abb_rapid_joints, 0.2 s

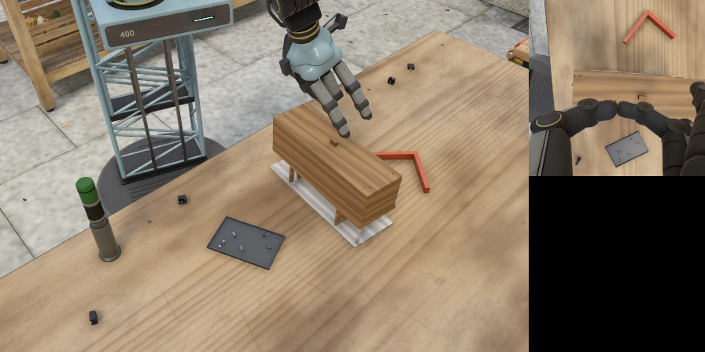R joints -14 26 3 109 23 46 -14, 627 259 1014, -7 30 -95, 97 25 0, 0, tips 0 -12 158, 30 107 170, 0 9 161, -30 106 170. Torso joints 506. Base. Camera 1377 -184 1638, -65 28 -71, 39 92 0
MoveAbsJ [-14.2,26.1,3.2,109.3,23.2,45.8,-13.6], vmax, fine, tool0;
g_MoveTo 0.0;
Set_thumb [0.0,-12.0,157.8];
Set_index [30.3,106.6,169.9];
Set_middle [0.0,9.3,161.1];
Set_ring [-30.3,106.4,169.9];
Set_torso [506.3];
Set_base [0.0,0.0,0.0];

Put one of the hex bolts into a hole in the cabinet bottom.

MoveAbsJ [-22.8,23.7,0.0,111.7,10.6,44.0,1.0], vmax, fine, tool0;
Set_thumb [0.0,-9.5,156.2];
Set_index [30.3,106.4,170.0];
Set_middle [0.0,5.1,158.0];
Set_ring [-30.3,106.6,169.6];
Set_torso [504.4];
Set_base [0.1,0.0,0.0];
